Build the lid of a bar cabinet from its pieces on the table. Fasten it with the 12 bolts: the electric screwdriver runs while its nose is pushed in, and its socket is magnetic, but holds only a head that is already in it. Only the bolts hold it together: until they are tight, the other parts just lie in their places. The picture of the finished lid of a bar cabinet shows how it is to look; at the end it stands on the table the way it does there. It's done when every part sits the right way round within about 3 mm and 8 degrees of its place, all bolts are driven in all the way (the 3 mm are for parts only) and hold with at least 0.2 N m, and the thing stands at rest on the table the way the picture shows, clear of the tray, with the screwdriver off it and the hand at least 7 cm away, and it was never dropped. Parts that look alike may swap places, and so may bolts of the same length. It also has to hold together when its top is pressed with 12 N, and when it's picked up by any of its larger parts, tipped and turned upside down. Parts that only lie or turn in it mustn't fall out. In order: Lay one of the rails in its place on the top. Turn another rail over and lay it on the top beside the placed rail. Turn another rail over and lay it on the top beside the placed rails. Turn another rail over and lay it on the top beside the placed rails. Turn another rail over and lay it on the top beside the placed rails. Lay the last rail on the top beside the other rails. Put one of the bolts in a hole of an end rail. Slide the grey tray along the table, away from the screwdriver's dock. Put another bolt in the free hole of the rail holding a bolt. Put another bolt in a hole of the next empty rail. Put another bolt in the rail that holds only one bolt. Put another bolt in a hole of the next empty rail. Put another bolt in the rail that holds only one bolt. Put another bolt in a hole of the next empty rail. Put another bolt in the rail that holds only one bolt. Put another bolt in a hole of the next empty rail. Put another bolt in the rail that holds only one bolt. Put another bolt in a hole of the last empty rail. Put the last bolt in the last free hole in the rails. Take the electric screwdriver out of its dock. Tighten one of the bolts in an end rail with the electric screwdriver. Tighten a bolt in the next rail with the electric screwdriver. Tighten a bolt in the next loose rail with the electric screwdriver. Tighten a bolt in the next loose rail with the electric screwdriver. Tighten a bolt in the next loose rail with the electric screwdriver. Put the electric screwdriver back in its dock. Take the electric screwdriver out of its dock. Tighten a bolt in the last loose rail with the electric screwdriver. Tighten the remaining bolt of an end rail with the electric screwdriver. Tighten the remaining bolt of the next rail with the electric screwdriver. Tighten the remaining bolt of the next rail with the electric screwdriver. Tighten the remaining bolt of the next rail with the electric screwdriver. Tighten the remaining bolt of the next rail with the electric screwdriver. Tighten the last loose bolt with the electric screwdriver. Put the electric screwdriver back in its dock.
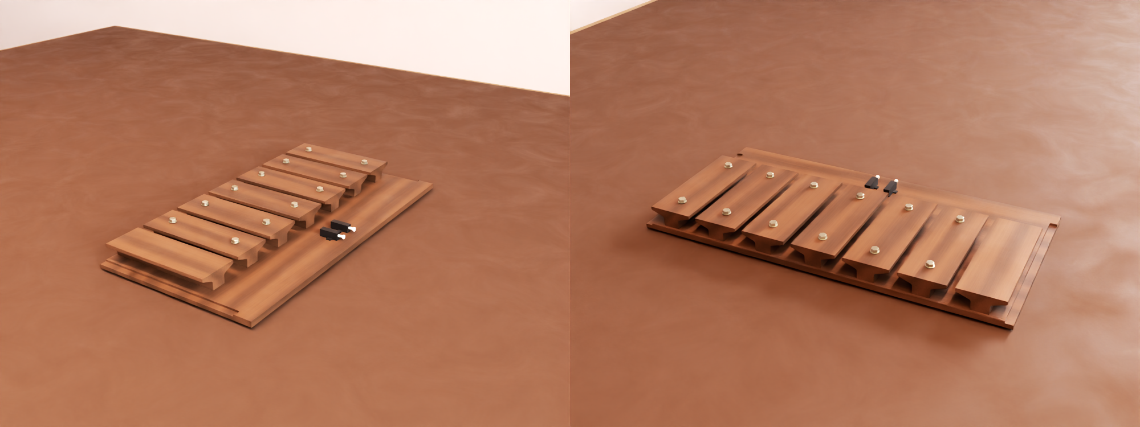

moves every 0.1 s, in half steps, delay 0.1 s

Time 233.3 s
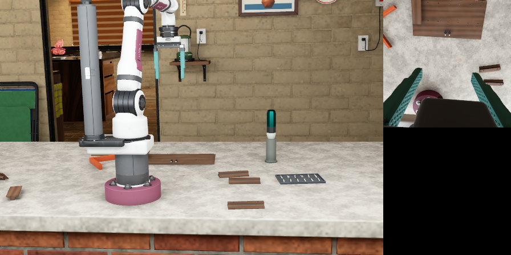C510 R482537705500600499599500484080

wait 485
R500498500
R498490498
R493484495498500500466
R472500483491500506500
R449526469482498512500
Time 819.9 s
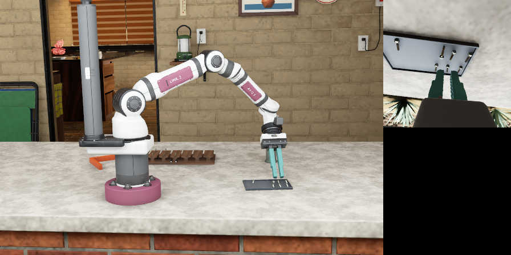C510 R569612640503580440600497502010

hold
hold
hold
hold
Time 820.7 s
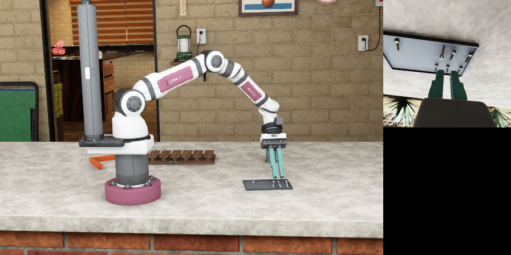C510 R569612640503580440600497502010

hold
hold
hold
hold
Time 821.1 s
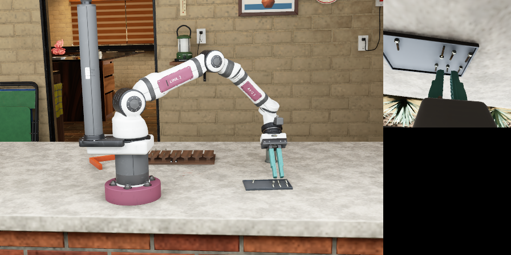C510 R569612640503580440600497502010

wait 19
R502502500
R501508496
R502514491
R502516489
R502514489
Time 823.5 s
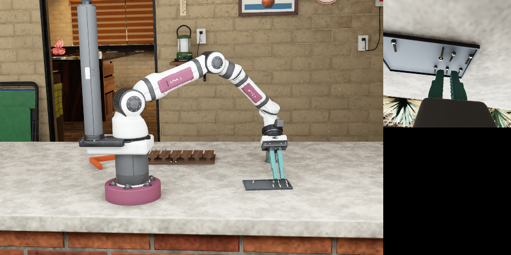C510 R569615638503580440600497502010

R500510492
R501508494500498500500
R499508496
R499506496
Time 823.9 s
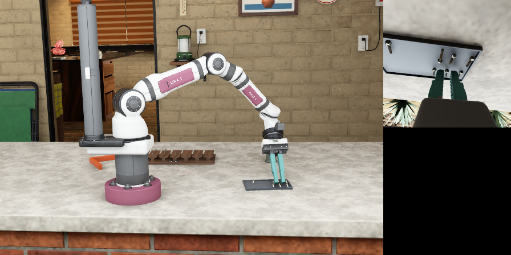C510 R569616637504580440600497502010

hold
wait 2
R500500500500500500490
hold
hold
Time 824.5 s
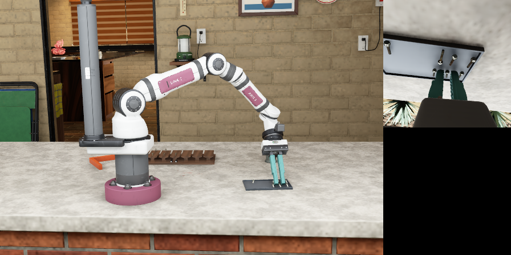C510 R569617636504580440600497503008

hold
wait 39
R500492500
R498478502
R485464517507498503500
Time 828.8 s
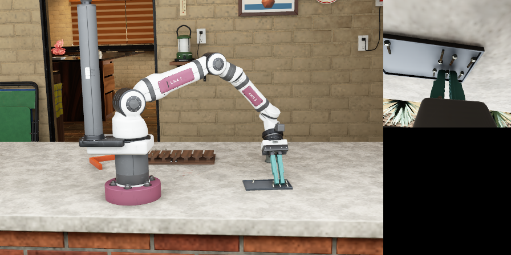C510 R569616636504580440600497503006

R469454537514494507500
R452454556520490510500
R439462571525490513500
R432472581530488517500
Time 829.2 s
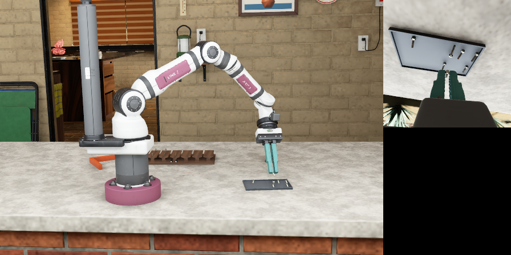C510 R562607646504586449600500508006

R434480580532488518500
R435484582532486518500
R433486586532486516500
R434488588534486516500
